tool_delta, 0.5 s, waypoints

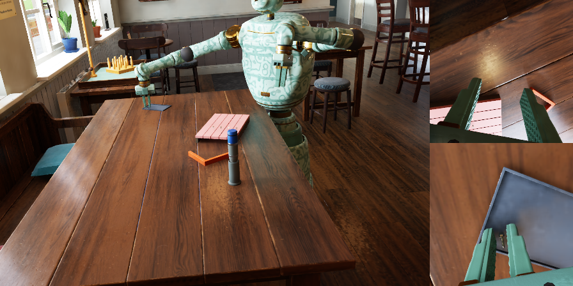R -445 663 2197, 0 100 0, 99 0 16, 14. L 244 412 1553, -14 98 -16, -50 -21 -84, 47. Base. Camera 683, -2 39 92, 100 6 0

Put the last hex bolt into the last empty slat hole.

R497500504499500506500 L500500500 B500500500
